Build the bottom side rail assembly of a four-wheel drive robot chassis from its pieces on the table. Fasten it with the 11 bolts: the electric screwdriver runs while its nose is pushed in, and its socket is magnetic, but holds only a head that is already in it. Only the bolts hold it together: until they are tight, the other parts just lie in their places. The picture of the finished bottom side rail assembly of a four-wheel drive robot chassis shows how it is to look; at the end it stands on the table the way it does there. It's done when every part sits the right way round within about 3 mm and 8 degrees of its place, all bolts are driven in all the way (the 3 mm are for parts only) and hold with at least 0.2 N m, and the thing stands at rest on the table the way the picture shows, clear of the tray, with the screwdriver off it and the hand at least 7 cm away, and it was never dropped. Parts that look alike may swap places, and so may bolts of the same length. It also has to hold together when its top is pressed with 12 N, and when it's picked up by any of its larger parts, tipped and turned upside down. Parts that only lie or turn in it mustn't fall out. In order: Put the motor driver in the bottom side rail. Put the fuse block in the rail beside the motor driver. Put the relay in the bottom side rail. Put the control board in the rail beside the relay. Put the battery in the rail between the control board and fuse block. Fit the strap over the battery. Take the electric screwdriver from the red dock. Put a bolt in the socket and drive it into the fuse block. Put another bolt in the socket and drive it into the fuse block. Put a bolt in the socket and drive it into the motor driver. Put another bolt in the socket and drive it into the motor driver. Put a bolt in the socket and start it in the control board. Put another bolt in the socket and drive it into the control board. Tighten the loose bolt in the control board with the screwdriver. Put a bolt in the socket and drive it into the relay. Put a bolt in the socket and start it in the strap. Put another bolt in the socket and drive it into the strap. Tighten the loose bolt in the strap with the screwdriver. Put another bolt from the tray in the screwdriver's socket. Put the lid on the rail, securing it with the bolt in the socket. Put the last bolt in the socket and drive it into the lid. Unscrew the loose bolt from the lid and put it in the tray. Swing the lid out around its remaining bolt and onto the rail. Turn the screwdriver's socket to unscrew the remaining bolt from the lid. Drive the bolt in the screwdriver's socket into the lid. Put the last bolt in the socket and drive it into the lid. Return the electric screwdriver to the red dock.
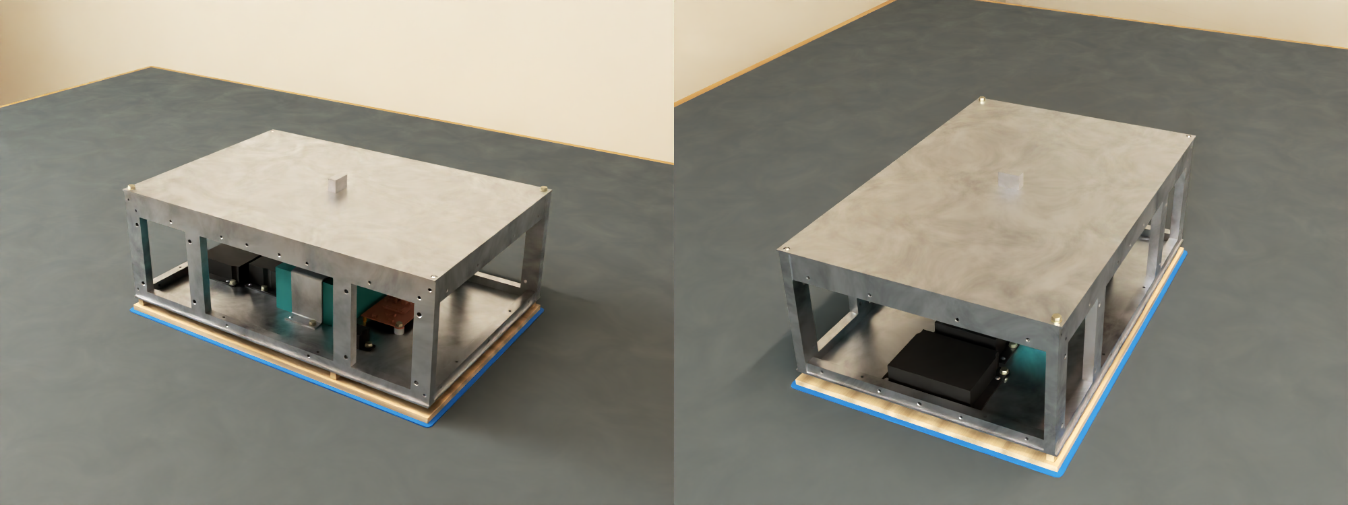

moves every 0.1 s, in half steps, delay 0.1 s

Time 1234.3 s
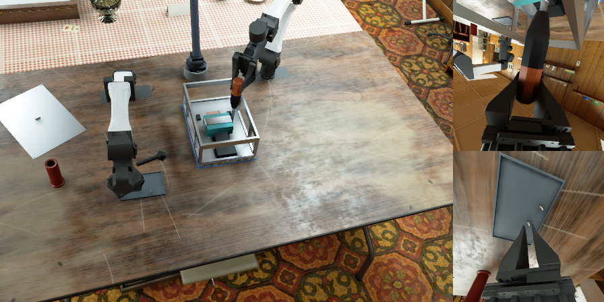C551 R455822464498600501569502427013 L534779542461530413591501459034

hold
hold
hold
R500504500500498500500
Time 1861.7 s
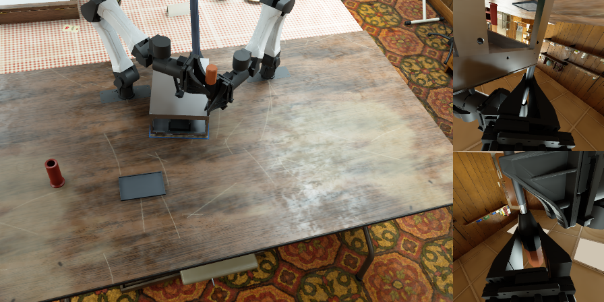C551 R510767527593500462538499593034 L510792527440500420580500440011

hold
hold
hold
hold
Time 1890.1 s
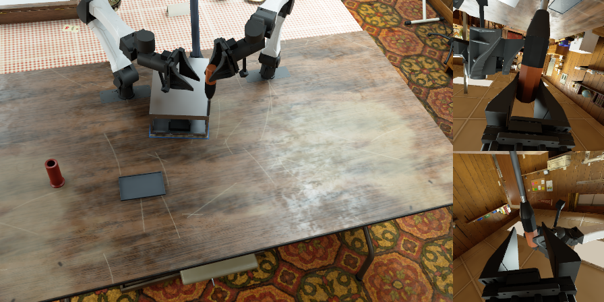C551 R497767533593499462538499593050 L509753526414530459543500410034

hold
hold
hold
hold
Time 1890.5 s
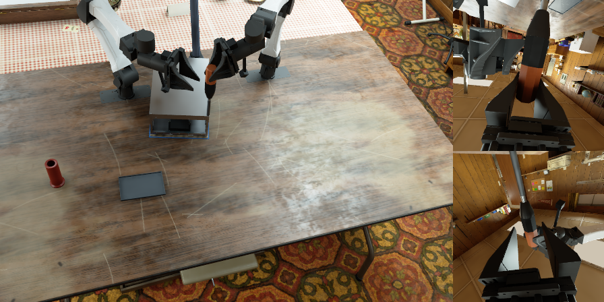C551 R497767533593499462538499593050 L509753526414530459543500410034

hold
hold
hold
hold
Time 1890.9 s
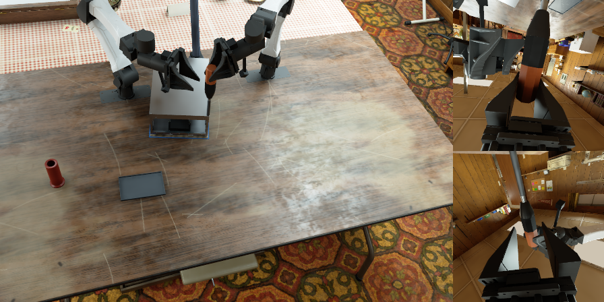C551 R497767533593499462538499593050 L509753526414530459543500410034

hold
hold
hold
hold
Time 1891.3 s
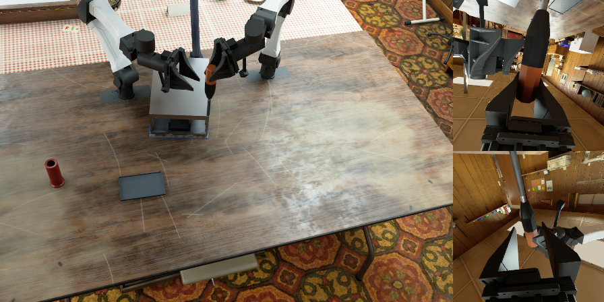C551 R497767533593499462538499593050 L509753526414530459543500410034

hold
hold
hold
hold
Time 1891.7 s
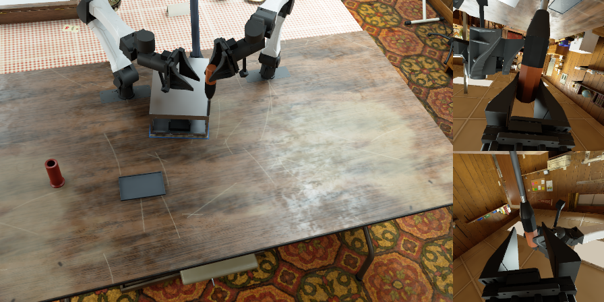C551 R497767533593499462538499593050 L509753526414530459543500410034

hold
hold
hold
hold
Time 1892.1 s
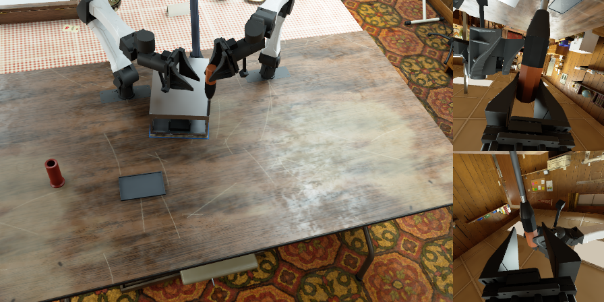C551 R497767533593499462538499593050 L509753526414530459543500410034

hold
hold
hold
hold
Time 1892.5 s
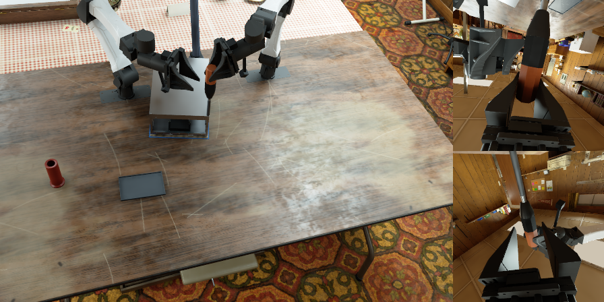C551 R497767533593499462538499593050 L509753526414530459543500410034

hold
hold
hold
hold
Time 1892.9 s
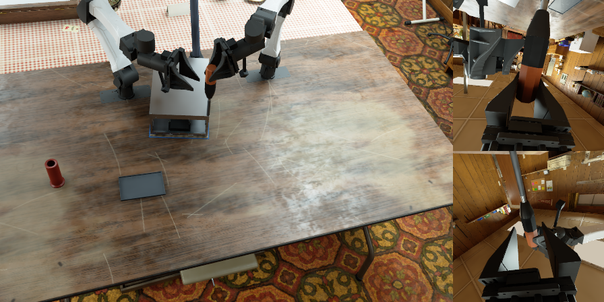C551 R497767533593499462538499593050 L509753526414530459543500410034

hold
R503502504501498503500
R505500507504498506500
R509500509507496513500
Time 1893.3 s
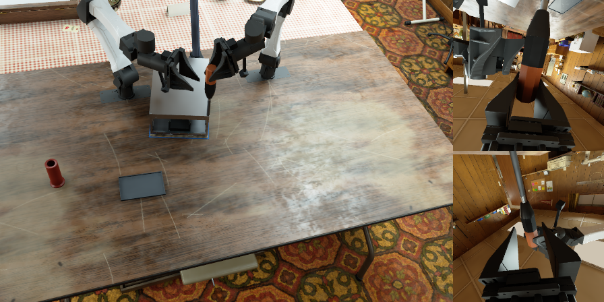C551 R497767533593500463537499593050 L509753526414530459543500410034

R513500513512496520500
R518504518515498528500
R517508524517498533500
R512510526515500537500
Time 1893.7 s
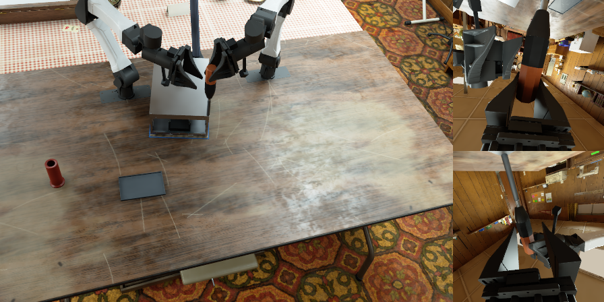C551 R499767535593513465536497593050 L509753526414530459543500410034

R507512526513500540497
R503512524509500540496
R499512524506498541500
R493510523502496541497
